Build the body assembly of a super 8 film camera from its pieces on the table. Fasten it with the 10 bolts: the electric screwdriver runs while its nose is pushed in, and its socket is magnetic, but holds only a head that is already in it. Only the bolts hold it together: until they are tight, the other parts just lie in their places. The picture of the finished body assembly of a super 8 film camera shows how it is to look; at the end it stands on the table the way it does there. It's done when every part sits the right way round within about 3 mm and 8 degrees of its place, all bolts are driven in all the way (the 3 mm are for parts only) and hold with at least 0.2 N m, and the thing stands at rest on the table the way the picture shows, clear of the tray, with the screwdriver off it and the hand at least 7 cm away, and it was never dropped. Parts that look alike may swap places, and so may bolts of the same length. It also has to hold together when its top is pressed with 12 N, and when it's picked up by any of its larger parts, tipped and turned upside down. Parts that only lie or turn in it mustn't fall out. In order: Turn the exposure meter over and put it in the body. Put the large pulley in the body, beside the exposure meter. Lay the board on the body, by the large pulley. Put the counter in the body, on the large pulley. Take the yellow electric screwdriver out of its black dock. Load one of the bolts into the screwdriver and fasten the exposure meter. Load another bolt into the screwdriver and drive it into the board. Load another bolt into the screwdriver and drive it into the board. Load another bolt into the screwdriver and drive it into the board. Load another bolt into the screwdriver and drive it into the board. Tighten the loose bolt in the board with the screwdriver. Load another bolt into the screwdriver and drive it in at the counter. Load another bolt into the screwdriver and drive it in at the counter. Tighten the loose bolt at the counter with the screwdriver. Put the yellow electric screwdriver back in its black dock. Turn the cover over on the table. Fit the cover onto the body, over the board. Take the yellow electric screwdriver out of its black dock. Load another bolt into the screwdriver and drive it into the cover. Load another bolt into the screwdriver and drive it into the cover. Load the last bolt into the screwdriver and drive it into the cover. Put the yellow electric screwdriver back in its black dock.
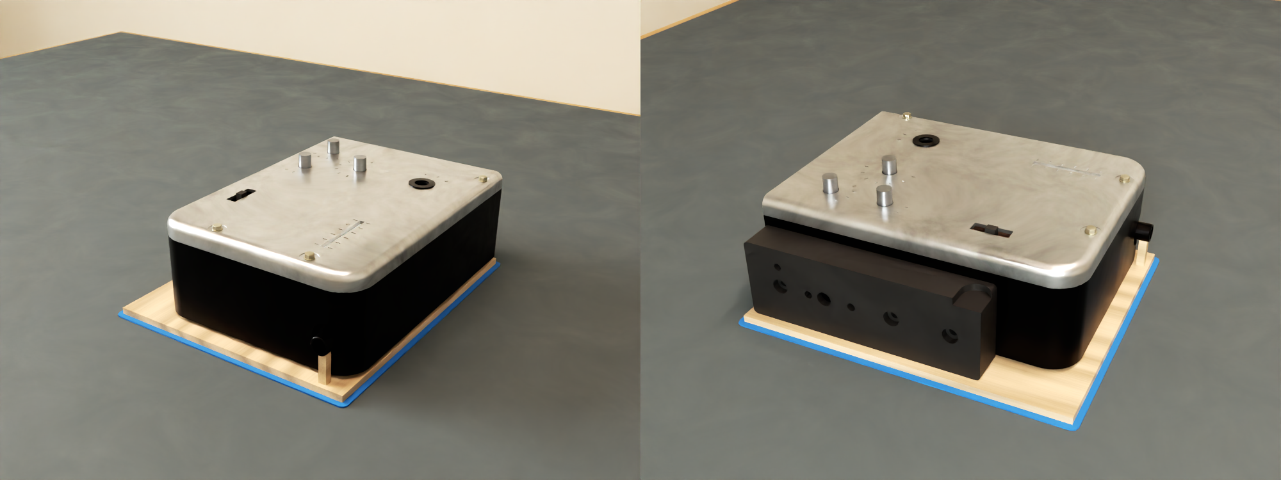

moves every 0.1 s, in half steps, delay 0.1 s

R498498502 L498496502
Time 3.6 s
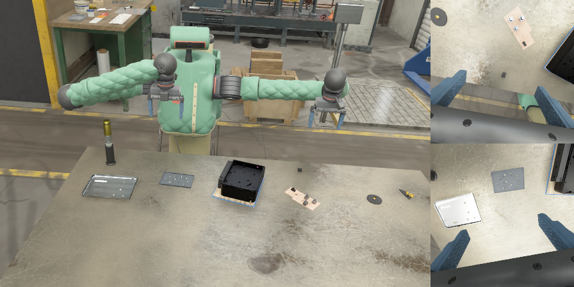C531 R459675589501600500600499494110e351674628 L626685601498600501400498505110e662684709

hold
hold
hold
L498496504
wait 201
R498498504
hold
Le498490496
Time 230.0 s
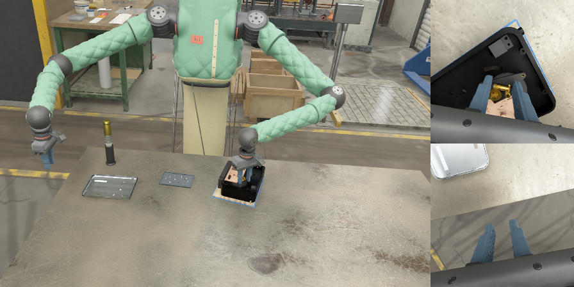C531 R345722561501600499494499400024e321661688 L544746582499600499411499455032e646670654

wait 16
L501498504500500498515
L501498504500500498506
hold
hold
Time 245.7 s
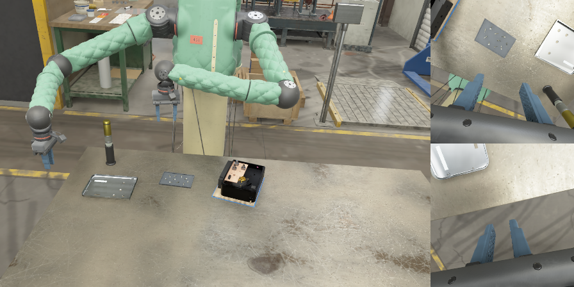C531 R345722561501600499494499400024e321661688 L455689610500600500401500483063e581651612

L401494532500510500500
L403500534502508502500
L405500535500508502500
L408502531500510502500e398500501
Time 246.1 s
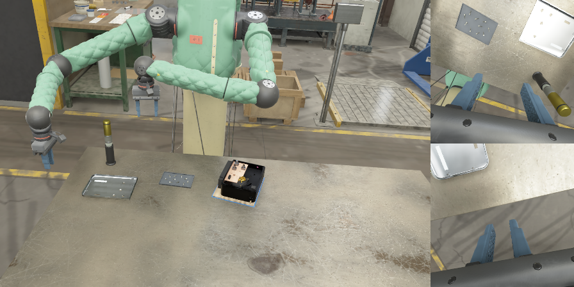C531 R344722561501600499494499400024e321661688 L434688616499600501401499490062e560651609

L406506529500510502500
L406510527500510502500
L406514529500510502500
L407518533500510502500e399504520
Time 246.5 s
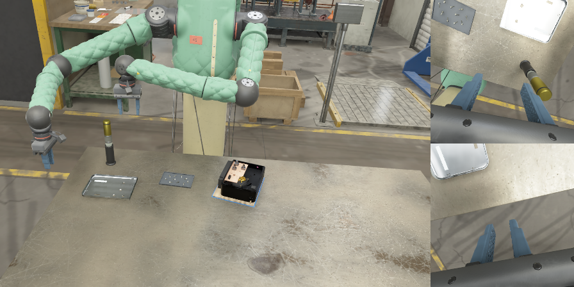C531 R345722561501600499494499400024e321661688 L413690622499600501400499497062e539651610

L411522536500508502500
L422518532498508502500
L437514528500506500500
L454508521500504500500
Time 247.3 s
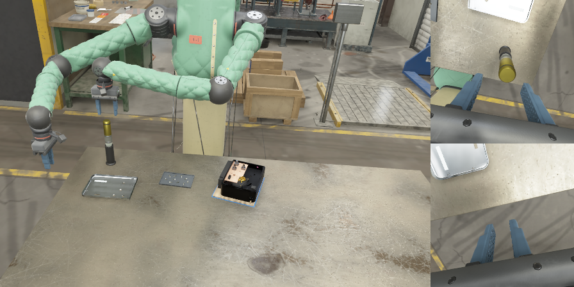C531 R345722561501600499494499400024e322661687 L389697630499600501400499505062e514652617

hold
hold
hold
hold
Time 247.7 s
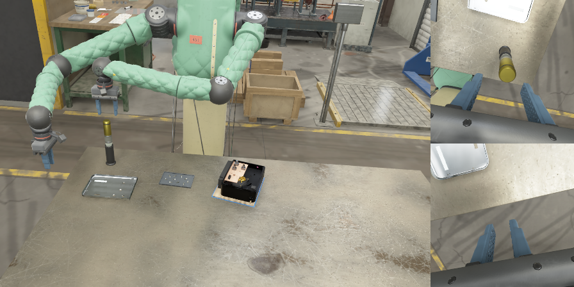C531 R345722561501600499494499400024e321661688 L389697630499600501400499505062e514652617

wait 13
L500500502
L498506502500502500495
L496516501
L494526501498500500489
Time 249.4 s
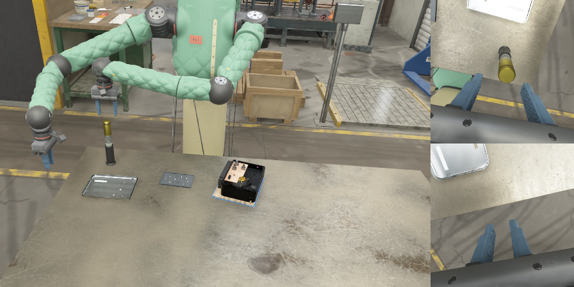C531 R345722561501600499494499400024e321661687 L389697630499600501400499505061e514653617

L494542501e484516512
L494554499500500500495
L498564500
L502570500500500500497
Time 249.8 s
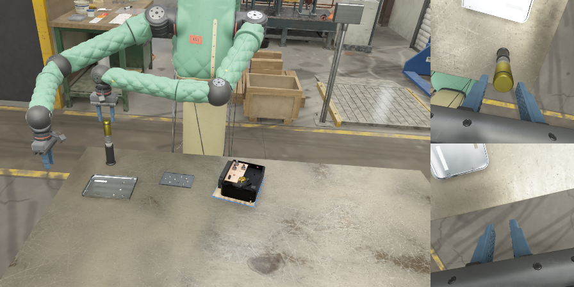C531 R345722561501600499494499400024e321661687 L387706630499600501400499505045e512656619

L504566503
L503554505e494526513
L504540503
L502528500
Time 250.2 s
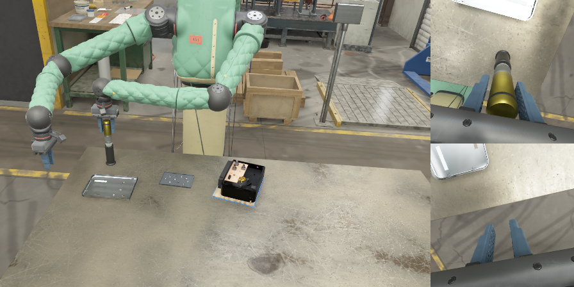C531 R345722561501600499494499400024e321661687 L387721630499600501400499505042e512663621

L502516502
L500506502
L500500502
L502498502
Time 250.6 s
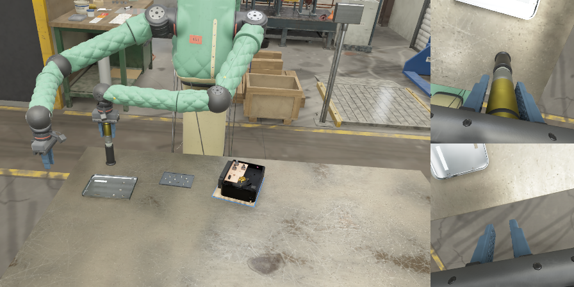C531 R345722561501600499494499400024e321661687 L387725630499600501400499505042e512665622

L504498503500500502460
L502498502500500502460
L502498502500500500460
L502498502500500500460
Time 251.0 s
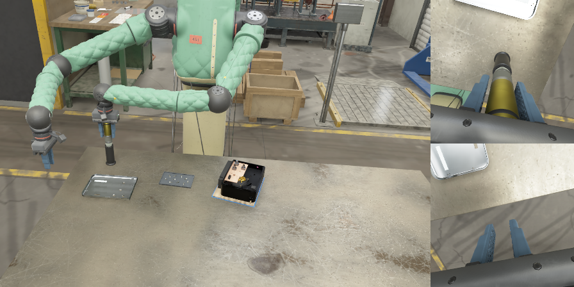C531 R345722561501600499494499400024e321661687 L387725630498600501400498505041e513665622

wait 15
L502494502
L502488502
L502474502
L501454504
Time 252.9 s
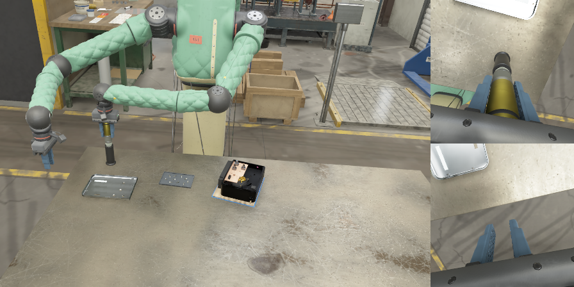C531 R345722561501600499494499400024e322661687 L387725630499600501400499505034e513665622

L501436504e485470493
L501420504
L506412503
L512410500
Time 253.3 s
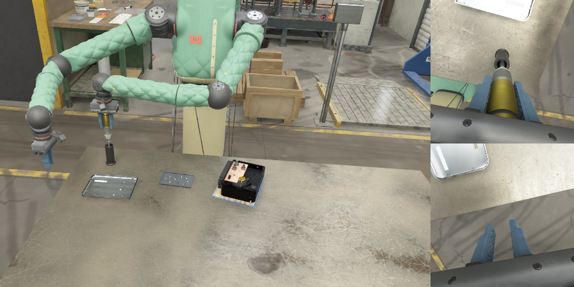C531 R345722561501600499494499400024e321661688 L387711630498600501400498505034e513659620

L527422494
L547438488e527472482
L568454481
L585468478
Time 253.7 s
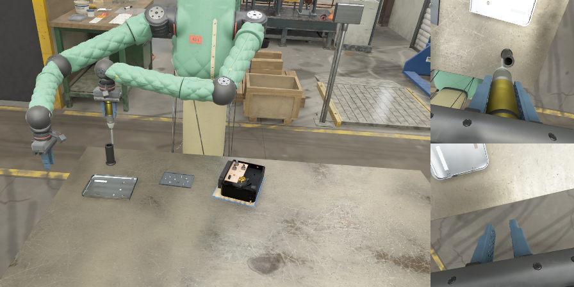C531 R345722561501600499494499400024e322661687 L393697628498600501400498505034e517653616

L598478474
L602480470e586496482
L605482469
L602488470
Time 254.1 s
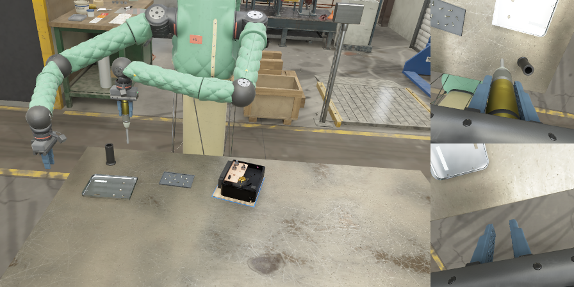C531 R345722561501600499494499400024e321661688 L414693622498600500400498505034e536651611

L604496473
L608496475e596500498
L605498477
L606498473
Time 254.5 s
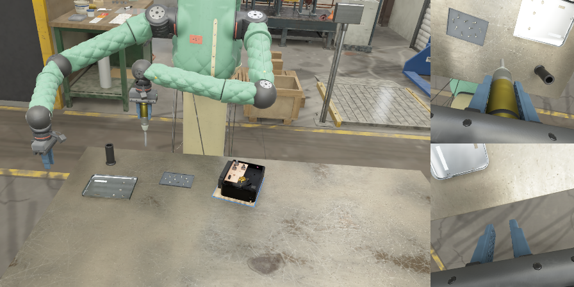C531 R345722561501600499494499400024e321661688 L436692616498600501400498505034e558651610

L602504472
L603506468e591500511
L602508472
L606506473
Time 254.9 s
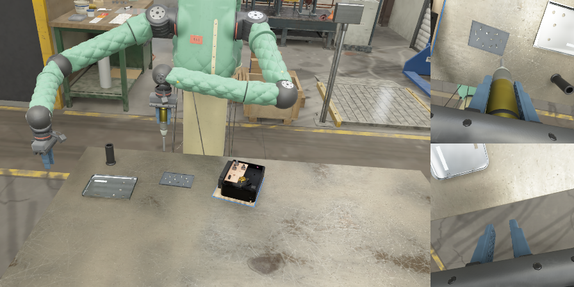C531 R345722561501600499494499400024e321661688 L457694609498600501400498505034e580651612

L607504477
L609504480e592494530
L603506479
L589506478
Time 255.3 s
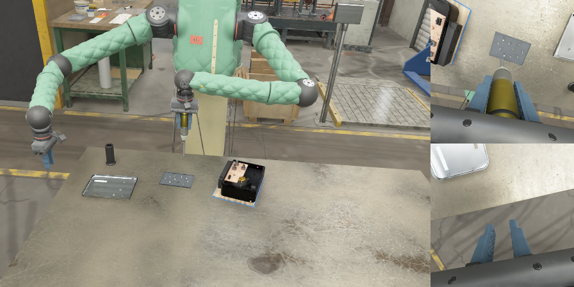C531 R345722561501600499494499400024e321661688 L480696604498600501400498506034e602651618

L568508481
L547504486
L530502493
hold
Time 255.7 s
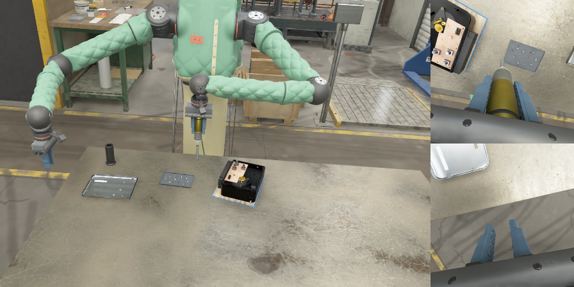C531 R345722561501600499494499400024e321661688 L493698600498600501400498505034e616650623

hold
hold
hold
hold
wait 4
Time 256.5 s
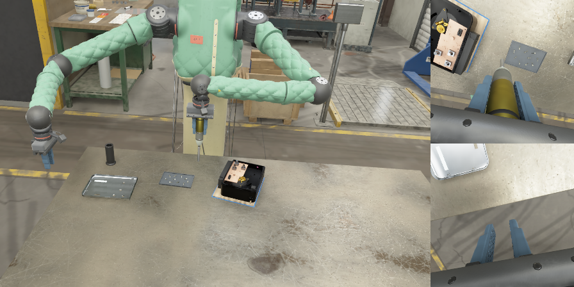C531 R345722561501600499494499400024e321661688 L494698600498600501400498505034e617650624

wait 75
R508496503500500500503
R517498507500504500500
R535500512500510500497
R558504520500516502500
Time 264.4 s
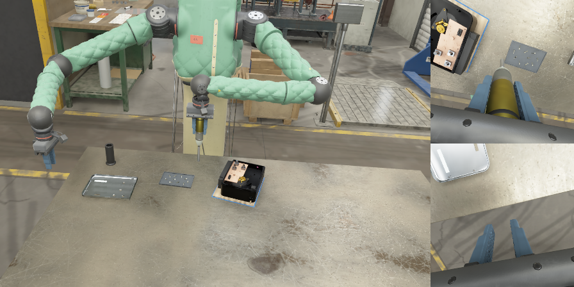C531 R347723562501600500492500400027e321661688 L494698600498600501400498505034e617650624

R575508525500522502493
R586512531500528500500
R595514536500530500500
R601516539500530500500
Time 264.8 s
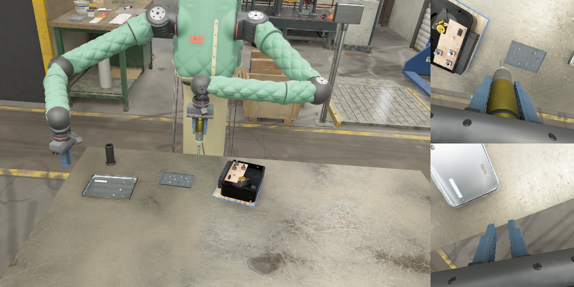C531 R363725567500600499474499403020e322664689 L494698600498600501400498505034e617650624

R601520537500530498497
R600518535500530498507e531546485
R597518537500530500500
R597518539500530500500
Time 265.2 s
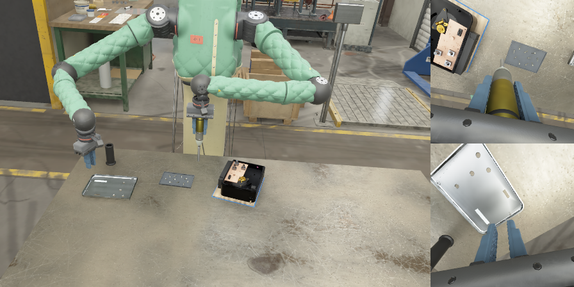C531 R384730575500600500454500411017e325671689 L494698600498600501400498505034e617650624

R597520540500530500500
R593522536500530500500
R594526534500530500497
R596528534500530500507
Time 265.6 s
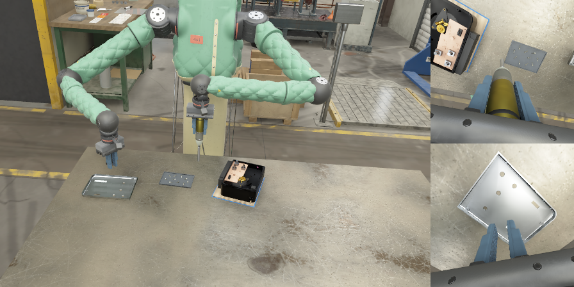C531 R404735583500600500435500424017e330679688 L494698600498600501400498505034e617650624

R597530537500530500500
R595534536500528500500
R594536532500528500500
R598540531500530500500
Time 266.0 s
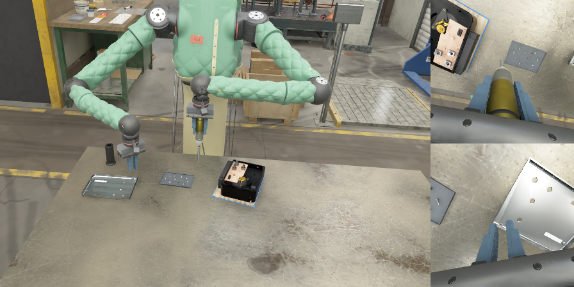C531 R424742590500600500420500440014e338689685 L494698600498600501400498505034e617650624

R596538532500530500500
R591534536500528500500e562560490
R584530534500526500500
R578526529500524500500
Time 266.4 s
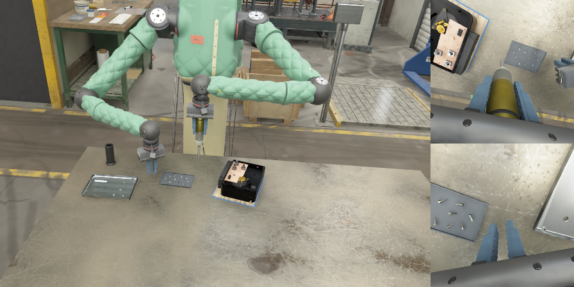C531 R444751597500600500409500459014e350700683 L494698600498600501400498505034e616650624

R563522523500520500500
R546516518500514500500
R527508511
R511500506498502500500
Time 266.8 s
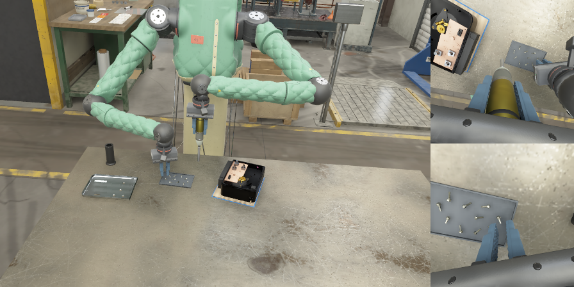C531 R455755601500600500404500471014e359709683 L494698600498600501400498505034e616650624

hold
R500498502500500500500
hold
hold
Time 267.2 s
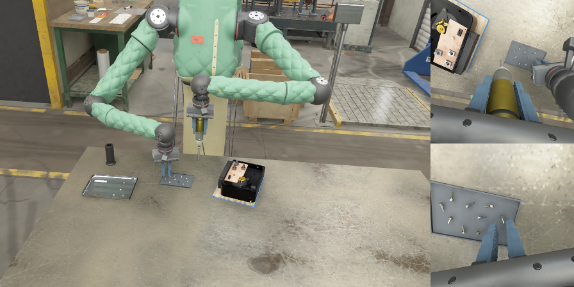C531 R456756601500600500404500471014e360709683 L494698600498600501400498505034e616650624

hold
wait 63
R500498502500500500495
R500502502500498500500
R499508504500494500495
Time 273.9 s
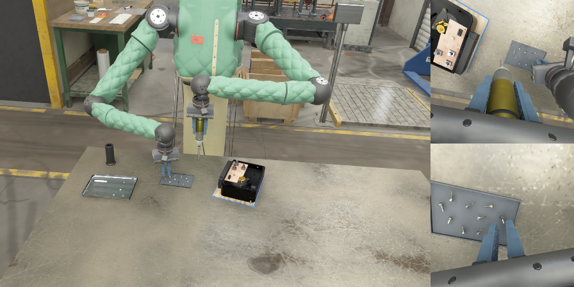C531 R456756601500600500404500471008e360709683 L494698600498600501400498505034e616650624

R497514506500490500500
R497516506500488500500
R499516504500490500500
R500512502
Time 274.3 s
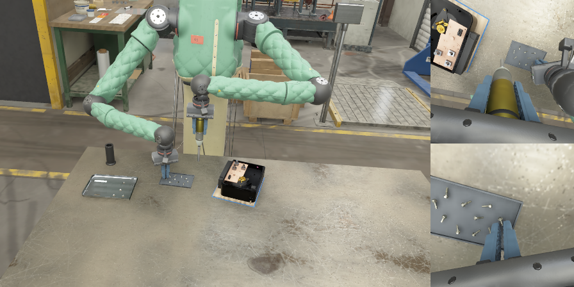C531 R455759602500600500407500464006e359709684 L494698600498600501400498505034e616650624

R500506502
R499502504
hold
R500500502500500500494
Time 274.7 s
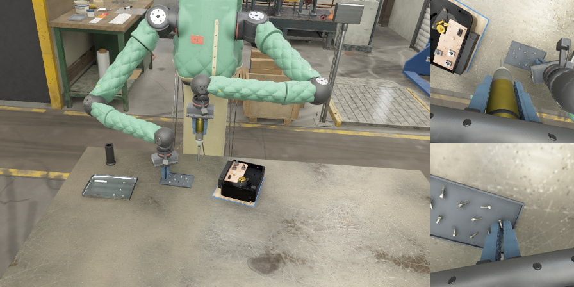C531 R455761602500600500407500463006e359709684 L494698600498600501400498505034e616650624

hold
hold
hold
hold
hold
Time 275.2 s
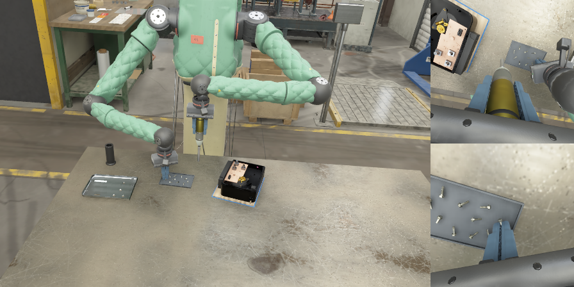C531 R455761602500600500407500463001e359709684 L494698600498600501400498505034e616650624

hold
hold
hold
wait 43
R502494502498498500500
